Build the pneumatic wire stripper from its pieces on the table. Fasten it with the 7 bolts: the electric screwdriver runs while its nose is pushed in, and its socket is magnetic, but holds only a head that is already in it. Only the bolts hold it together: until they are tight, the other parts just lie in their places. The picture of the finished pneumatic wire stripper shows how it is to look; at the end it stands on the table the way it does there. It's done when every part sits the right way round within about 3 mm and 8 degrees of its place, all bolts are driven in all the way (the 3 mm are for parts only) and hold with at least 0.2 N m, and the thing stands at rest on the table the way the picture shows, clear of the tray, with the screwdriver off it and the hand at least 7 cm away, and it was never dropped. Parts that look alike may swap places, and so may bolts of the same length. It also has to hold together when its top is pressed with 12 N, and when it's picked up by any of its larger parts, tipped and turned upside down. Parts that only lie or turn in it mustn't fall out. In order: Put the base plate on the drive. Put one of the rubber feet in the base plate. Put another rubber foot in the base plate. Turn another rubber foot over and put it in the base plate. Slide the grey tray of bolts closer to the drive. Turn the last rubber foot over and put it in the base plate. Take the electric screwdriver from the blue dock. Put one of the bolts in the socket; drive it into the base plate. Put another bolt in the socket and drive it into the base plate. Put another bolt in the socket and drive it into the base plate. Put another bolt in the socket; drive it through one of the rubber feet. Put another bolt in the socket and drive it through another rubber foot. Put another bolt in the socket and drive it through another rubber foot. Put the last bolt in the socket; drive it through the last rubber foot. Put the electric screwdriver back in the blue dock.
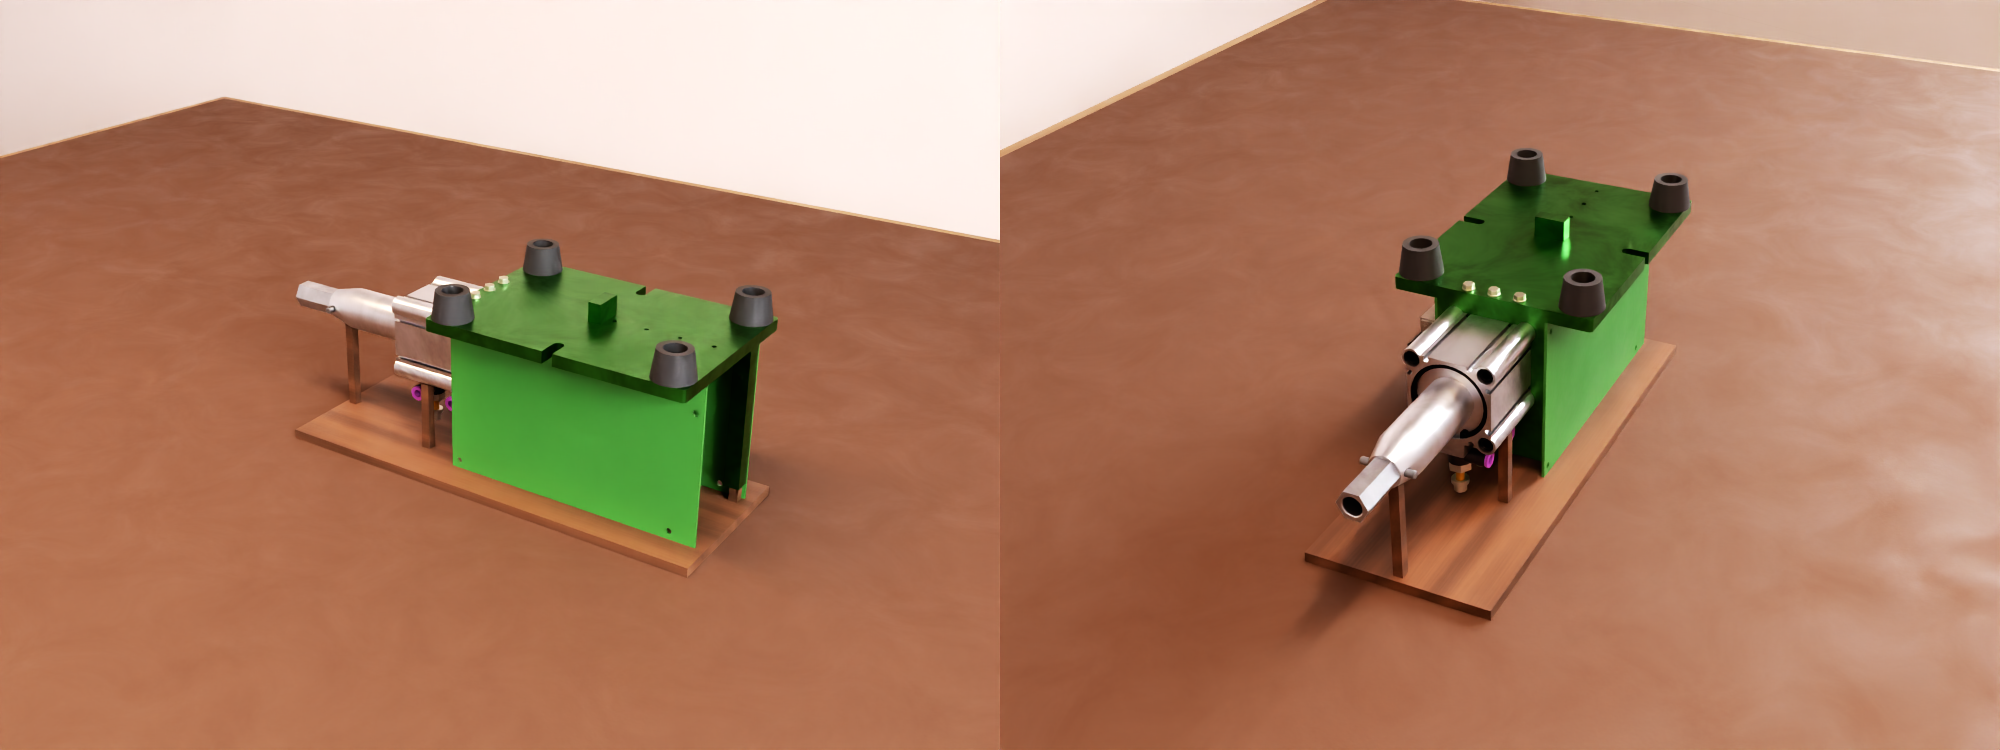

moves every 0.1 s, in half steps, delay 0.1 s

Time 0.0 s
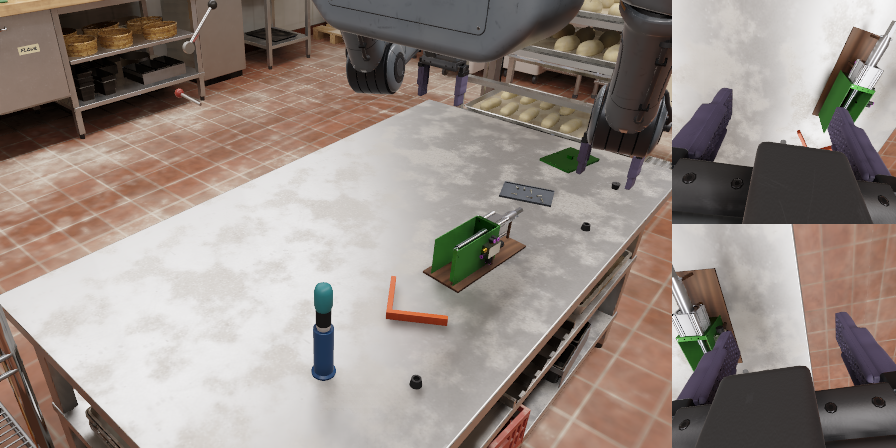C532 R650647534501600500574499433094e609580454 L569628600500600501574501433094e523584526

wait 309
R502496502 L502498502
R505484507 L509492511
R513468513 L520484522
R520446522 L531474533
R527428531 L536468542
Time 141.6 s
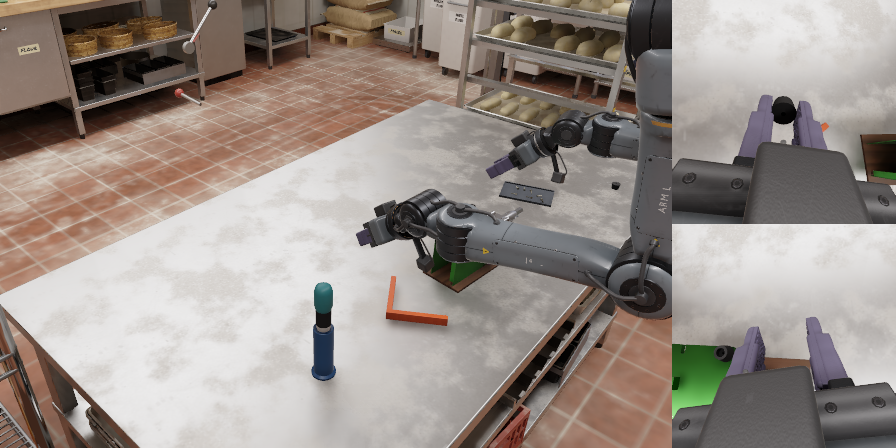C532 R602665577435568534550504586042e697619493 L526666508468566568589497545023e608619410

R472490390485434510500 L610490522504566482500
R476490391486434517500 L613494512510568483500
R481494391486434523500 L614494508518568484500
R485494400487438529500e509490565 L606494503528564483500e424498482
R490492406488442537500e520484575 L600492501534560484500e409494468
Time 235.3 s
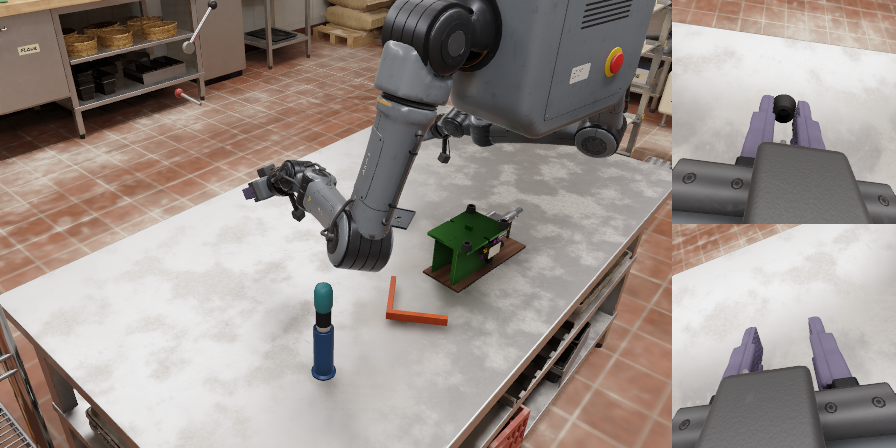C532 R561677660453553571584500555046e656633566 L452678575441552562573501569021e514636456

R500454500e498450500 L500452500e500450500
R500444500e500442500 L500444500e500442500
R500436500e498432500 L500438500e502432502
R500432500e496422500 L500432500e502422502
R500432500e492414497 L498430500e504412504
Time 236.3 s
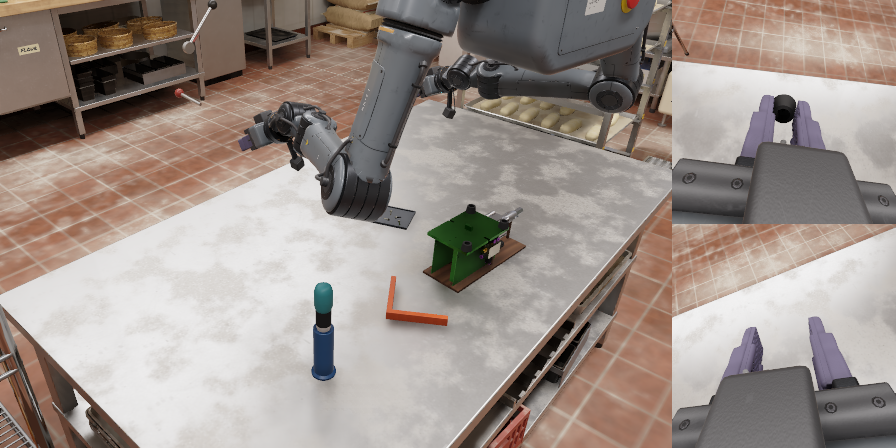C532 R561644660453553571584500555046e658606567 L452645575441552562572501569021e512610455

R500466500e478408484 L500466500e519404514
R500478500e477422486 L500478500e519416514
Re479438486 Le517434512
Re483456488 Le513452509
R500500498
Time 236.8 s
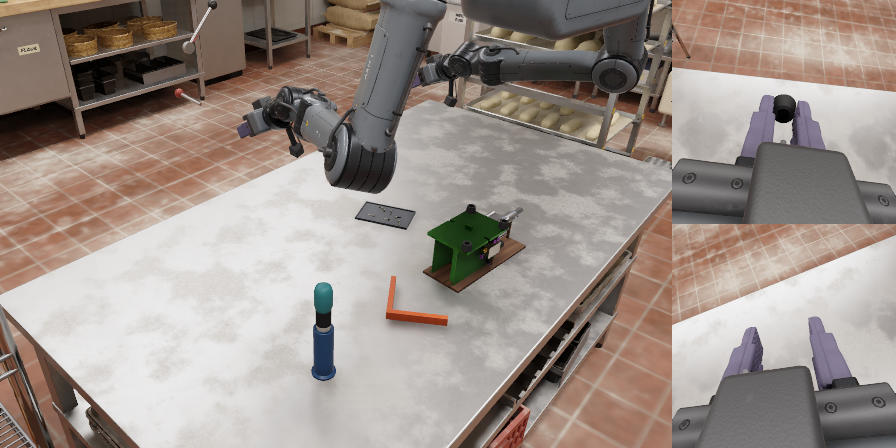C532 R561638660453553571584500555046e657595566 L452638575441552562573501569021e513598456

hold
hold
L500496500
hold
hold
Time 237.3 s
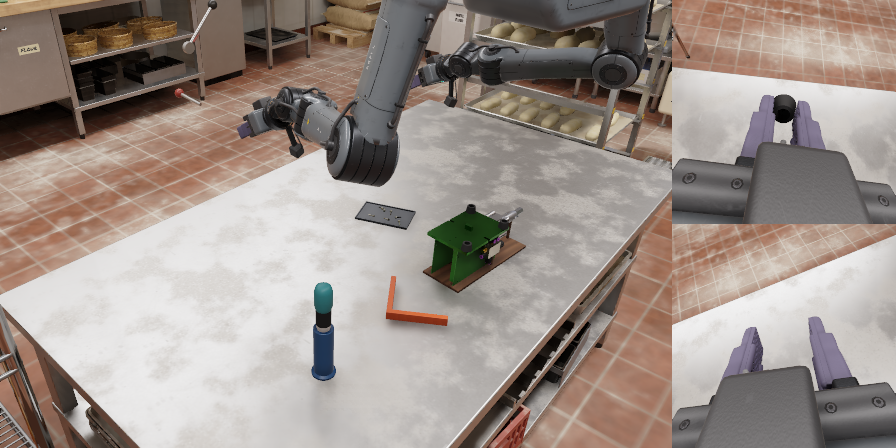C532 R561638660453553571584500555046e656592566 L452638575441552562573501569021e514595456

B500501498
B500503493
B501505486
B502508478
B502511471
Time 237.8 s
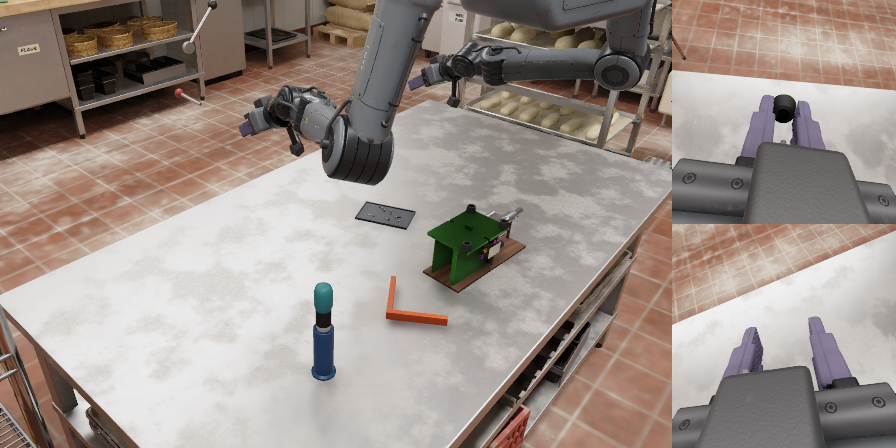C532 R565638660456553572585500552046e656592564 L453638578443552563575501567021e512595457

B503514464
B503516457
B504518451
B505520446
B505522441
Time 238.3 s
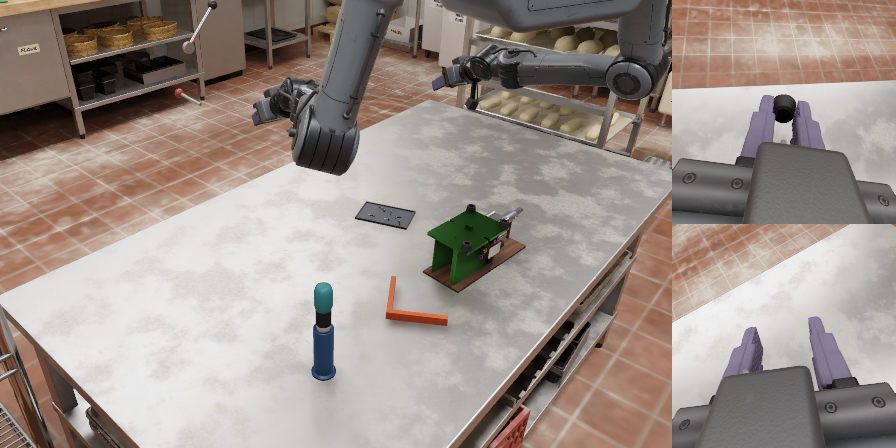C532 R583638659468553579592500538046e658592550 L460638596454552572584501554021e500595466

B505523436
B506525432
B507527428
B507528425
B507529422
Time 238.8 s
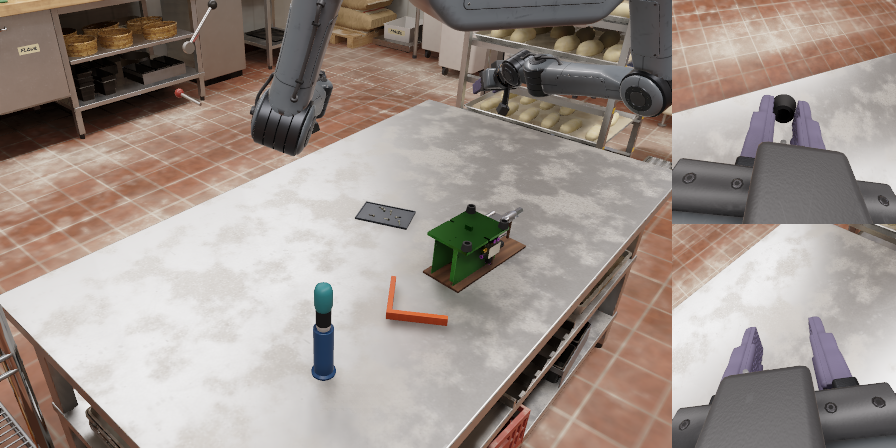C532 R612638650489553584599500513046e657592526 L476638621474552581595501530021e482595485

B507529420
B507530419
B508530418
B508530418
B508530419
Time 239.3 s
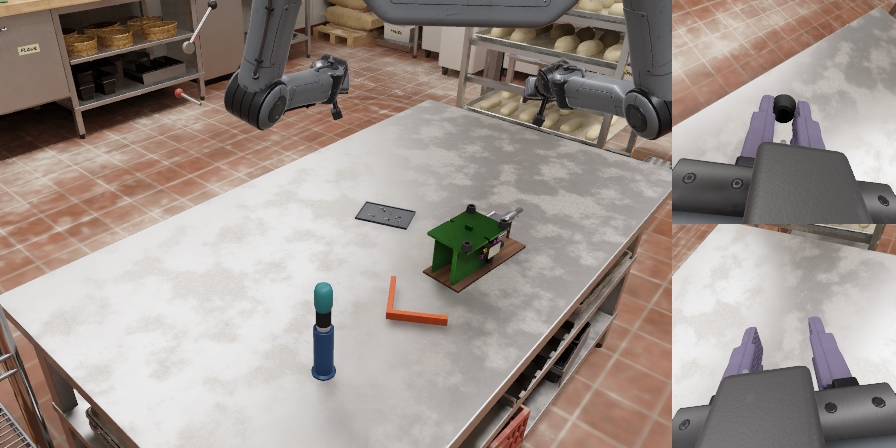C532 R642638630516553584598500482046e646592499 L504638645500552585600501499021e468595513

B507530420
B507529422
B507528424
B507526427
B506525432
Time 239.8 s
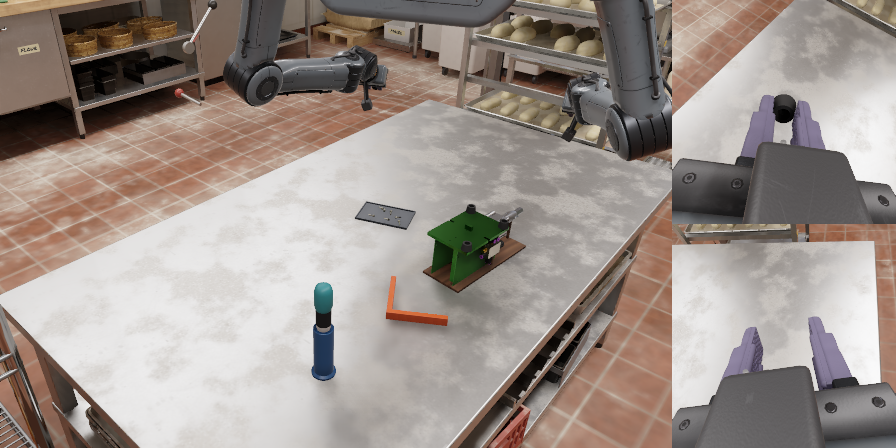C532 R666638600542553574587500451046e625592473 L540638659528552581594501467021e463595550

B505524436
B505522440
B505520445
B504518451
B503516458
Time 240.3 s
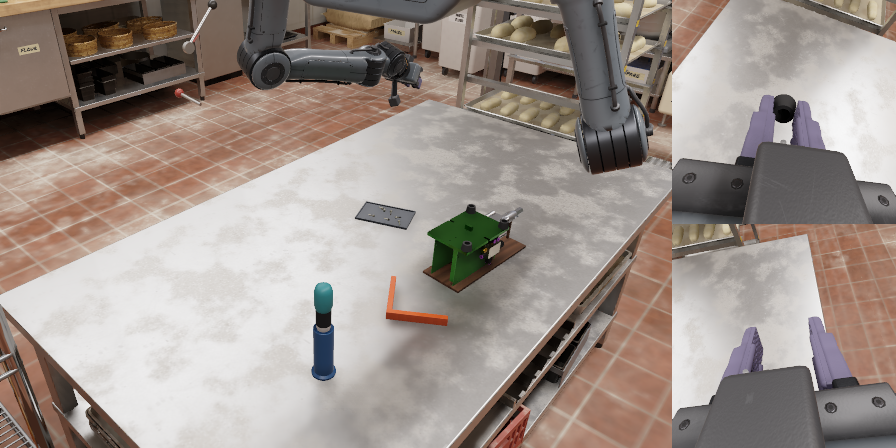C532 R675637578556553564575500434046e610592463 L564638661544552573586501448021e465595568

B502513465
B502511471
B502508477
B501506485
B500503492
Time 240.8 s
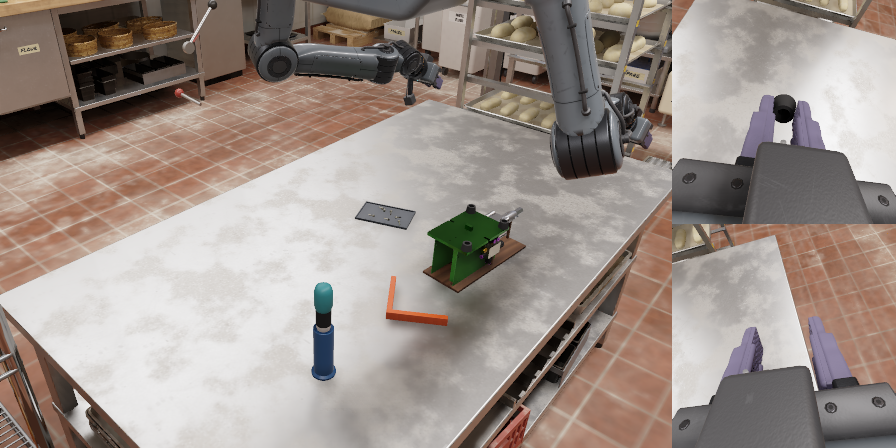C532 R678638565563553557567500426046e599592457 L578638661552552568579501438021e469595581

B500501496
B498500494
B495501487
B492503478
B489504471
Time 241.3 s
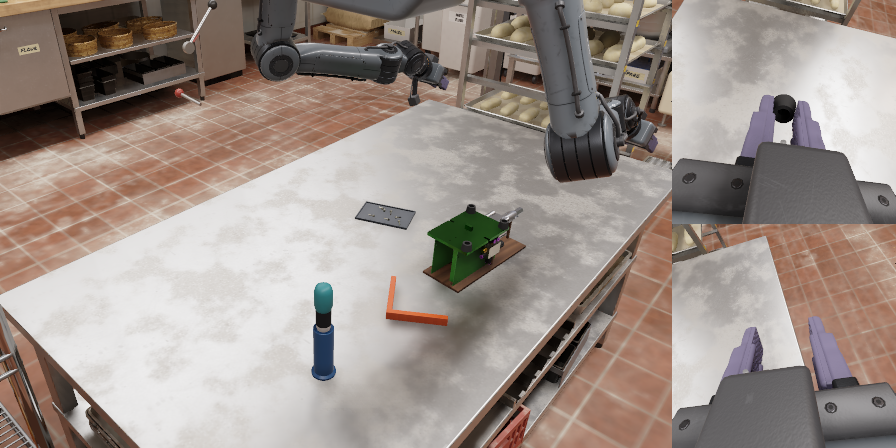C532 R679637559565553554564500423046e596592455 L581638658555552566577501436021e470595583

B487505464
B485506458
B483507452
B480507446
B478508441
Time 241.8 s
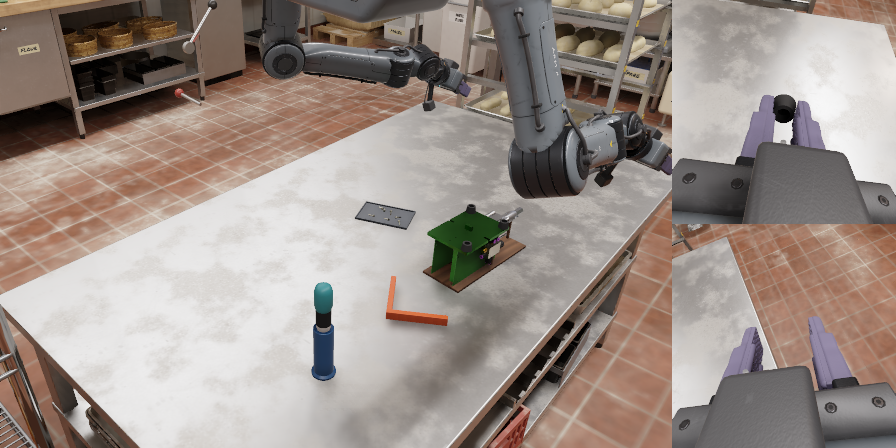C532 R676637530573553543551500414046e579592441 L596638643564552556565501424021e474595586

B477509436
B476510431
B474511427
B473511425
B472511422
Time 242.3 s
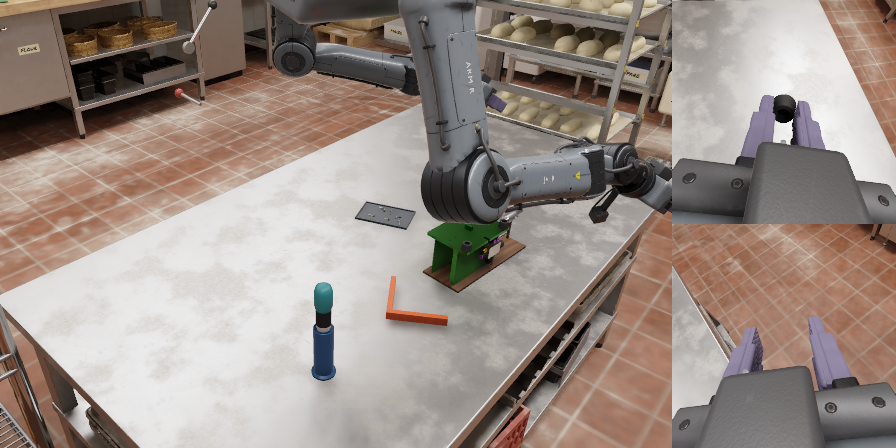C532 R662637484582553523527500404046e547592424 L614638614577552537544501410021e481595591

B471511420
B471512419
B471512418
B471512418
B471512419
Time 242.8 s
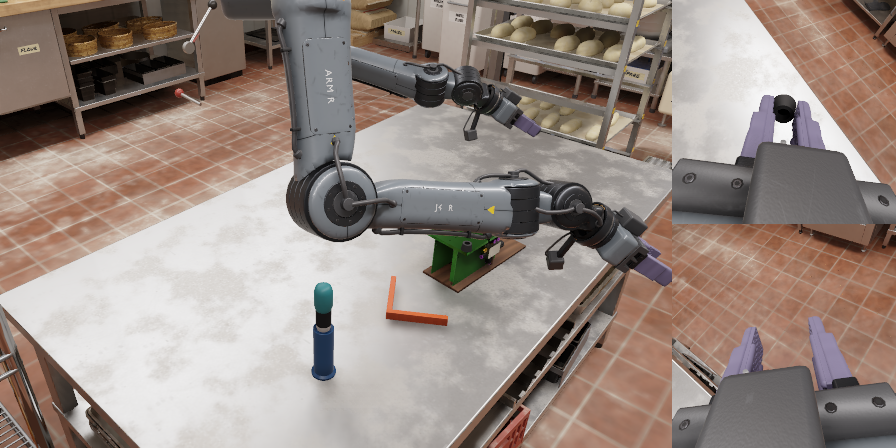C532 R629638436585553497496500400046e502592414 L624638574585552512514501401021e491595593

B471512420
B472511422
B474511425
B475510429
B476509433
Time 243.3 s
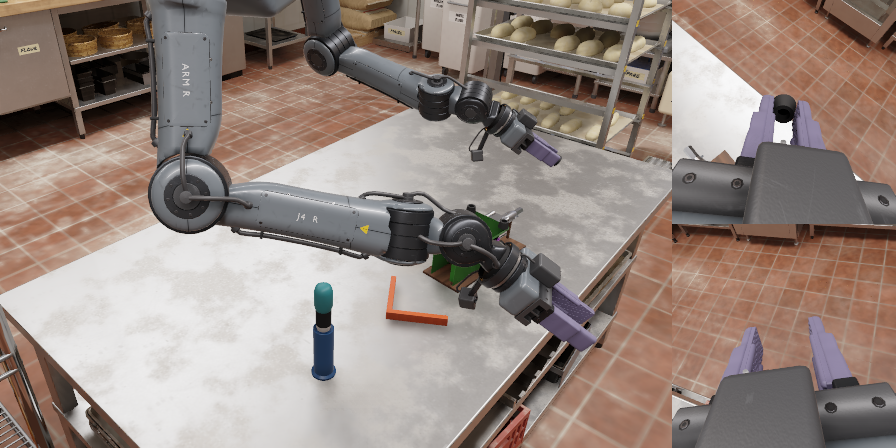C532 R586637401580553471466500406046e457592419 L622638535584552486484501401021e501595593

B477509437
B479508442
B481507448
B483506453
B485506459
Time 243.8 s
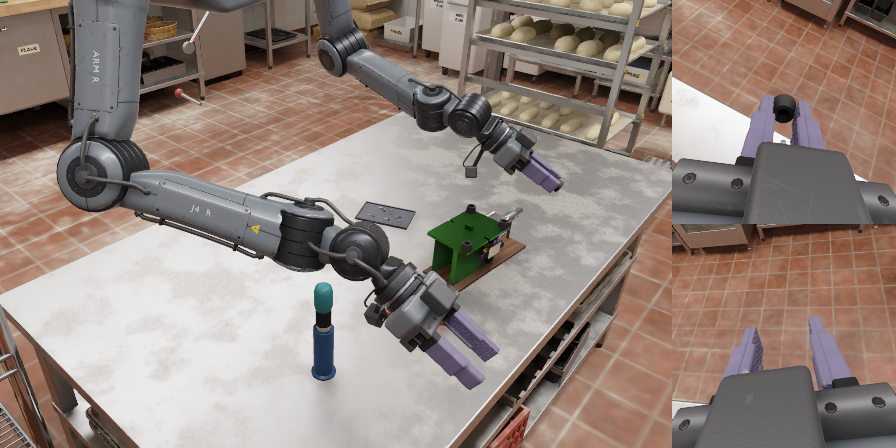C532 R548637385572553454446500416046e425592431 L613638507579552468462501408021e508595591

B488505466
B491503473
B493502480
B495501488
B498501495
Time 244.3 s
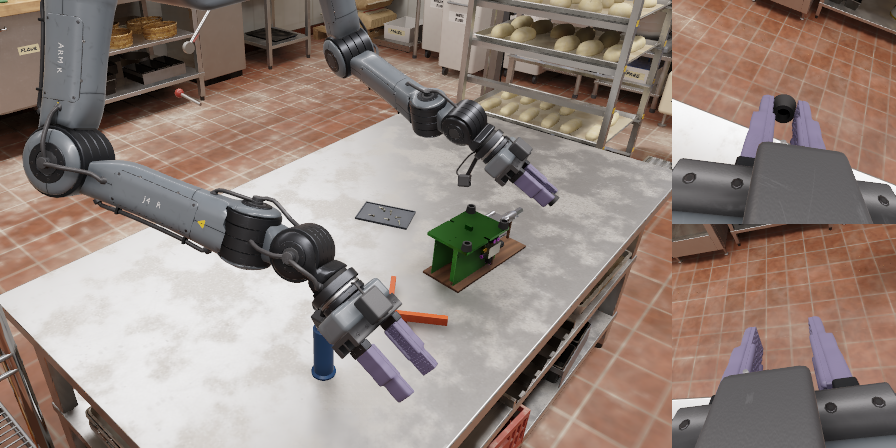C532 R528638380566553446437500422046e409592441 L606638494575552459452501412021e512595589

hold
hold
hold
hold
hold
